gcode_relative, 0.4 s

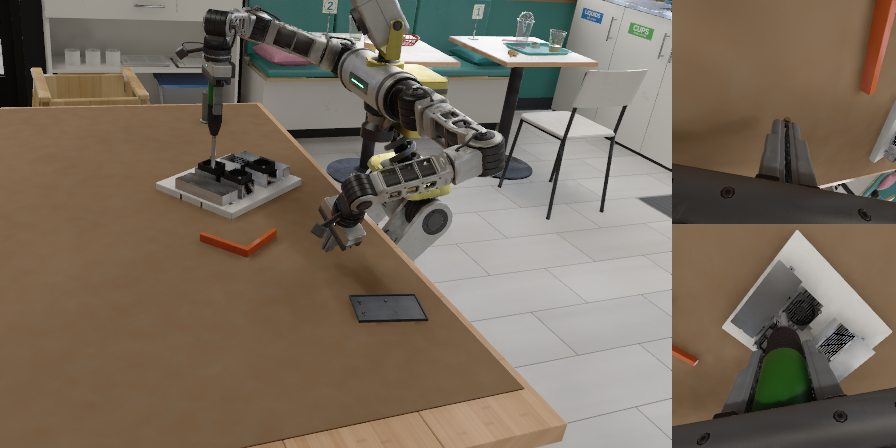R 492 -23 243, 1 0 -100, 0 -100 0, 37. L 334 406 58, 1 -52 -85, 23 -83 51, 2. Base. Camera 946 1704 818, -39 -81 -44, -92 38 11

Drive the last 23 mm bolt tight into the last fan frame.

T1 G91 G1 X0.0 Y0.0 Z0.0 A0.0 B0.0 C0.0 S0.1
T2 G91 G1 X13.1 Y-87.4 Z13.3 A-10.1 B-20.3 C-21.0 S4.9
